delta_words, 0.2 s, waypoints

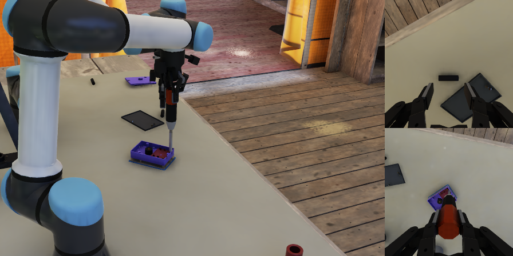R -39 629 1472, 0 100 1, 56 1 -83, 32. L -81 809 1827, 0 100 -1, -1 -1 -100, 59. Camera 876, 2 45 89, 100 -4 0

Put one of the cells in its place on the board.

R down 1 close 10 L right 0
